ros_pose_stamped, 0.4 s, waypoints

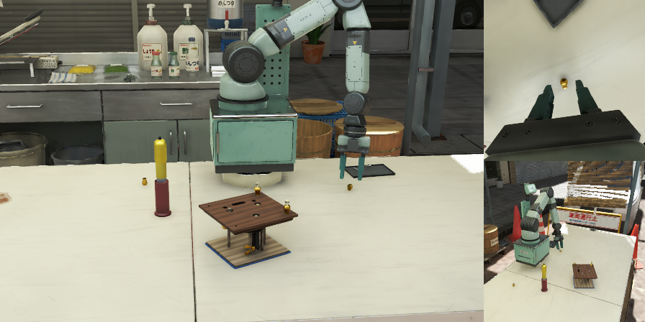R 121 297 44, 21 -8 -97, 34 94 0, 44. Camera 1838 -210 707, -94 9 -33, 9 100 1
pose: {position: {x: 0.1213, y: 0.2966, z: 0.0436}, orientation: {x: 0.172, y: 0.979, z: -0.020, w: 0.112}}
gripper: {position: 0.0438}

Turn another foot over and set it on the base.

pose: {position: {x: 0.1213, y: 0.2967, z: 0.0321}, orientation: {x: 0.187, y: 0.976, z: -0.022, w: 0.111}}
gripper: {position: 0.0318}
